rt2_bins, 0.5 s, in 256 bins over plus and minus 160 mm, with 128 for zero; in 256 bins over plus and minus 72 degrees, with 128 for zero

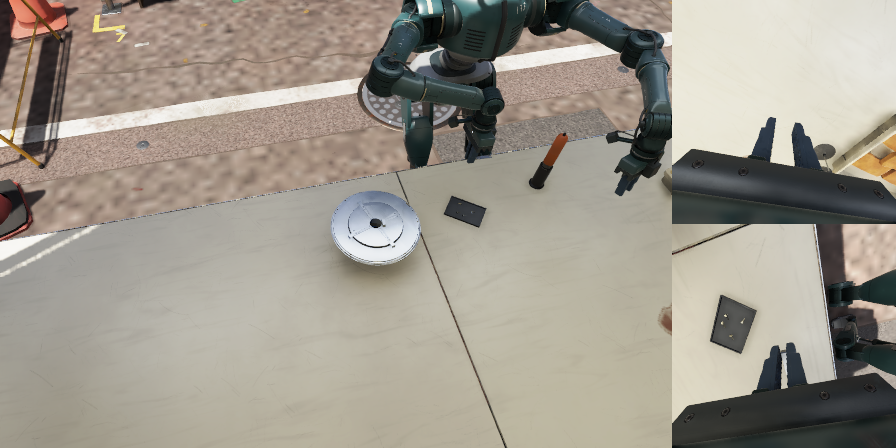R 396 -127 877, 5 -4 -100, -100 2 -5, 9. L 645 207 940, 13 5 -99, -32 95 0, 24. Base. Camera 1243 -735 1914, -55 12 -83, 21 98 0

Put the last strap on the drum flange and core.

0 159 71 144 132 128 47 241 128 128 128 128 128 128 200 128 128 128
